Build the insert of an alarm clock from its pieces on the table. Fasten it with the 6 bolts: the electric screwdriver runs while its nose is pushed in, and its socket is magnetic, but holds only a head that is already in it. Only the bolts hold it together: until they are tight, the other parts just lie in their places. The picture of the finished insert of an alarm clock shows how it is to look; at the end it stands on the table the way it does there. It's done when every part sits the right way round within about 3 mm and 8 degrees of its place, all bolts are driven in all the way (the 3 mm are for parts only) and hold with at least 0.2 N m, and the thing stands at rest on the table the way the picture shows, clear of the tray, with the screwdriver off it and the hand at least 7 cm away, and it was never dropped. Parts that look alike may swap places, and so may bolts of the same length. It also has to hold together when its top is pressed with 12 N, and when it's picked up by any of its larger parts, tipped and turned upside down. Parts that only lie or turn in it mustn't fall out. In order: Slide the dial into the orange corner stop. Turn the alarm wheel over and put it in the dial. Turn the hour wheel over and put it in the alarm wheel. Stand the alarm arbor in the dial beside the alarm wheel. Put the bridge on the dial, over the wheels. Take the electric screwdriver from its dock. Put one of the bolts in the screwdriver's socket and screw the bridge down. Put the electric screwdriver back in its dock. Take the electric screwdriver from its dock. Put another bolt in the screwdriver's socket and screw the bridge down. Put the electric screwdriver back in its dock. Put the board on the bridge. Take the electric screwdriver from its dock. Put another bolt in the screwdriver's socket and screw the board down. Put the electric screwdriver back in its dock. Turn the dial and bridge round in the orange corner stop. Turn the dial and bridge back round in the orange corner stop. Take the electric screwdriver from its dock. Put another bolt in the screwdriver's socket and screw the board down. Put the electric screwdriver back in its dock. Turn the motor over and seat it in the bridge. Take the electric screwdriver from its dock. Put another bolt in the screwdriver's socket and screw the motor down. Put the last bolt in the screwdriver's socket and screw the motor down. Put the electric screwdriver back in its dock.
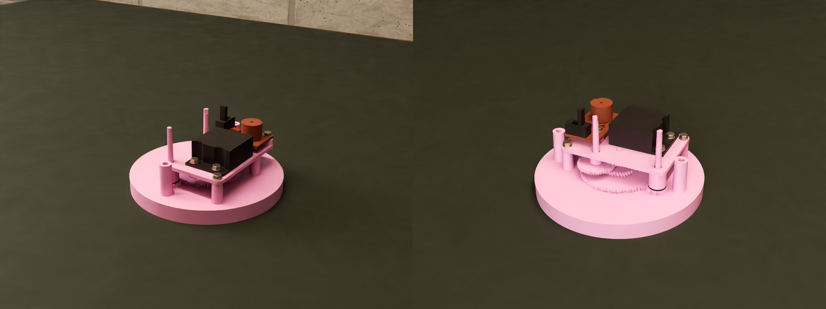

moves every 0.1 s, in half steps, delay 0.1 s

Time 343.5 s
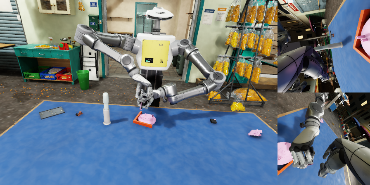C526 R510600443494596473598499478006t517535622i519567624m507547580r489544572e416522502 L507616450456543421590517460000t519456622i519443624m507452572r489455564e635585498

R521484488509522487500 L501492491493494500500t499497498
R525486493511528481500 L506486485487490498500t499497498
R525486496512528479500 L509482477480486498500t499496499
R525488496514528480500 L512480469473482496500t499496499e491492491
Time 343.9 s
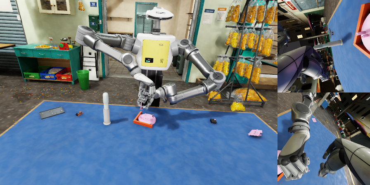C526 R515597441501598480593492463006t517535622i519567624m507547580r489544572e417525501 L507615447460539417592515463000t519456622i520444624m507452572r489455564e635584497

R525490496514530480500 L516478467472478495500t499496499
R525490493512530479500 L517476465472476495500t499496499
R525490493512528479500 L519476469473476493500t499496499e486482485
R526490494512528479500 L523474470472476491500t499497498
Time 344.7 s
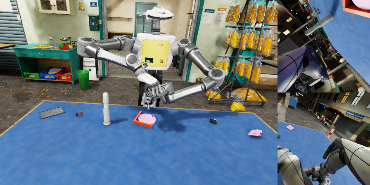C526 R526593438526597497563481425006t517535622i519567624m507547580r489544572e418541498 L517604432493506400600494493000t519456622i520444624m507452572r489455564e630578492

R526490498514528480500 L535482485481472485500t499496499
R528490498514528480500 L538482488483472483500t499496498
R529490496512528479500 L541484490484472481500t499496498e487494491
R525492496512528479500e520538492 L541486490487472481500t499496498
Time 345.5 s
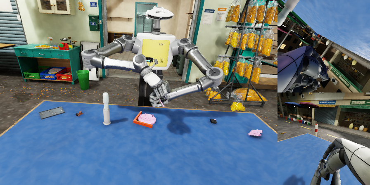C526 R538589435552585499519487403006t517535622i519567624m507547580r489544572e425558495 L535597426531479407589472536000t519456622i519444624m507452572r489455564e626577490

R527494497514528480500 L544492511496470478500t499496498
R525492496511528481500 L541490514497470476500t499496498e486502492
R524494500511528481500 L540490516500470476500t499496498
R524494500513526482500e533528491 L540492516502470477500t499496498
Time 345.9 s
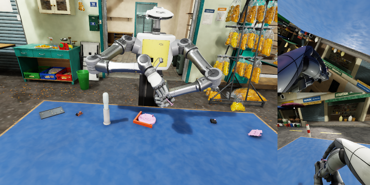C526 R544588434564577495497496400006t517535622i519567624m507547580r489544572e431567493 L545595428545469416573459555000t519456622i520444624m507452572r489455564e624577489

R519494501509520487500 L539494518503470478500t499496499
R512496501506514492500 L537496521505472479500t499496499
R506496502 L526498518504478483500t499497499
L516498511502486490500t499497498
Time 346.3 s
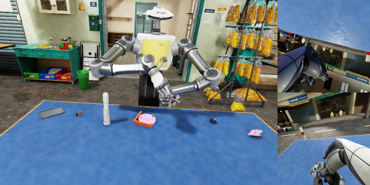C526 R548587434570570490481505402006t517535622i519567624m507547580r489544572e436572492 L555594431556462426552447567000t519455622i519443624m507452572r489455564e622578489

R500498503500500500500 L507498507501492496500t499497498
Lt499497498
Lt499496499
Lt499496499
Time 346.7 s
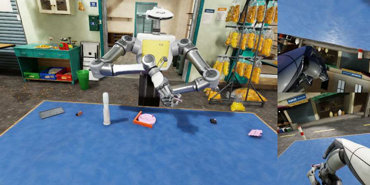C526 R548587434571570490481505402006t517535622i519567624m507547580r489544572e437572492 L557594433559460430545444569000t519456622i520444624m507452572r489455564e621579489

Lt499496499
Lt499497499
Lt499497498
Lt499497498
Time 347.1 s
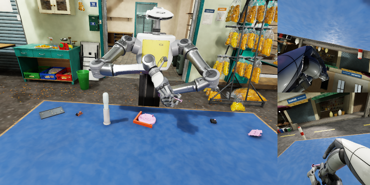C526 R548587434570570490481505402006t517535622i519567624m507547580r489544572e437572492 L557594433559460430545444570000t519455622i519444624m507452572r489455564e621579489

Lt499497498
Lt499496499
Lt499496499
Lt499496499
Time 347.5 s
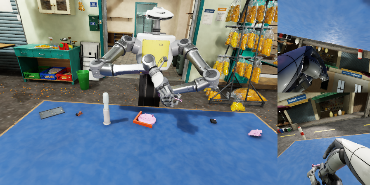C526 R548587434570570490481505402006t517535622i519567624m507547580r489544572e437572492 L557594433559460430545444570000t519456622i520444624m507452572r489455564e621579489

Lt499497499
Lt499497498
Lt499497498
Lt499497499
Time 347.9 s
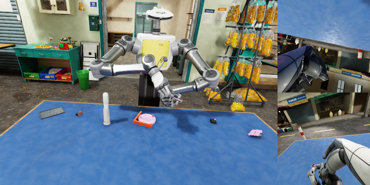C526 R548587434570570490481505402006t517535622i519567624m507547580r489544572e437572492 L557594433559460430545444570000t519456622i520444624m507452572r489455564e621579489

Lt499496499
Lt499496499
Lt499496499
Lt499497498
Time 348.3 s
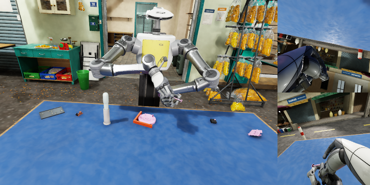C526 R548587434570570490481505402006t517535622i519567624m507547580r489544572e437572492 L557594433559460430545444570000t519455622i519444624m507452572r489455564e621579489

Lt499497498
Lt499497498
Lt499496499
Lt499496499
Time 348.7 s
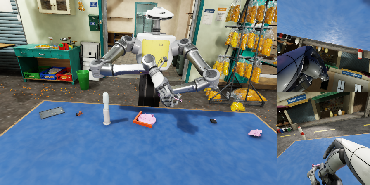C526 R548587434570570490481505402006t517535622i519567624m507547580r489544572e437572492 L557594433559460430545444570000t519456622i520444624m507452572r489455564e621579489

Lt499496499
Lt499497499
Lt499497498
Lt499497498
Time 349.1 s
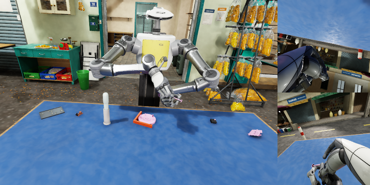C526 R548587434570570490481505402006t517535622i519567624m507547580r489544572e437572492 L557594433559460430545444570000t519455622i519444624m507452572r489455564e621579489

Lt499497499
Lt499496499
Lt499496499
Lt499496499
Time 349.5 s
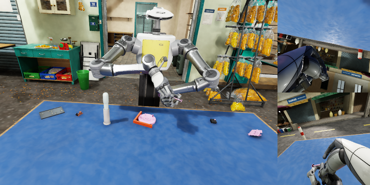C526 R548587434570570490481505402006t517535622i519567624m507547580r489544572e437572492 L557594433559460430545444570000t519456622i520444624m507452572r489455564e621579489

Lt499497498
Lt499497498
Lt499497498
Lt499496499
